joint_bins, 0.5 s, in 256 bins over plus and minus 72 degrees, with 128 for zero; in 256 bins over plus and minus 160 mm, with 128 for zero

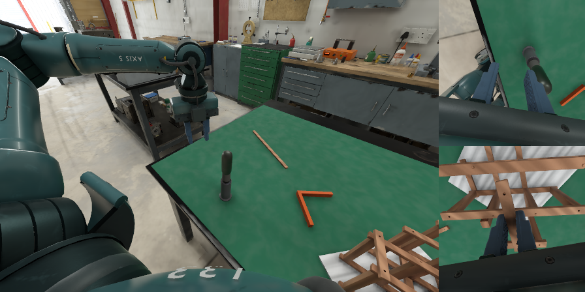R joints 120 67 -122 102 -80 84 -147, 437 -366 210, -1 0 -100, 2 100 0, 13. L joints 134 61 -125 114 -70 86 96, 401 289 273, 0 0 -100, 76 -64 0, 37. Torso joints 373. Base. Head 30 39. Camera 103 43 552, 67 39 -63, 51 -86 0

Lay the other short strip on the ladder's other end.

128 128 128 128 128 128 128 1 128 128 128 128 128 128 128 85 128 120 110 128 128 128
